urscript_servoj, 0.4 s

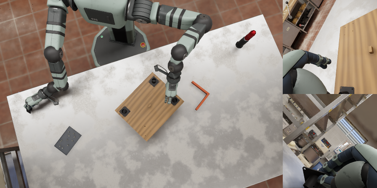R joints 86 -5 2 58 64 32 51, 659 -362 41, 51 -52 -68, 48 -49 73, 0, tips 13 34 104, 19 43 105, 5 44 105, -8 36 47. L joints 170 82 35 117 80 5 -51, 434 420 244, 0 -1 -100, -99 -16 0, 81, tips 13 9 103, 19 -87 105, 5 -88 105, -8 -34 55. Torso joints 678. Base. Camera 645 330 1418, -15 -3 -99, -21 98 0
servoj([1.5072, -0.0793, 0.0384, 1.0114, 1.1255, 0.5580, 0.8909]) # right
rq_move(255) # right
set_thumb([0.013, 0.034, 0.104]) # right
set_index([0.019, 0.043, 0.105]) # right
set_middle([0.005, 0.044, 0.105]) # right
set_ring([-0.008, 0.036, 0.047]) # right
servoj([2.9730, 1.4360, 0.6078, 2.0343, 1.3955, 0.0813, -0.8836]) # left
rq_move(0) # left
set_thumb([0.013, 0.009, 0.103]) # left
set_index([0.019, -0.087, 0.105]) # left
set_middle([0.005, -0.088, 0.105]) # left
set_ring([-0.008, -0.034, 0.055]) # left
set_torso([0.678])
set_base([0.000, 0.000, 0.0000])

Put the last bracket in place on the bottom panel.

servoj([1.6403, -0.0809, 0.0677, 1.1648, 1.1358, 0.5554, 0.9132]) # right
set_thumb([0.014, 0.042, 0.101]) # right
set_index([0.018, 0.039, 0.104]) # right
set_middle([0.005, 0.040, 0.103]) # right
set_ring([-0.008, 0.035, 0.047]) # right
servoj([2.7483, 1.1247, 0.6674, 1.9586, 1.3338, -0.0732, -0.3972]) # left
rq_move(11) # left
set_thumb([0.013, 0.004, 0.105]) # left
set_index([0.020, -0.086, 0.105]) # left
set_middle([0.005, -0.086, 0.105]) # left
set_base([0.000, 0.000, -0.0003])
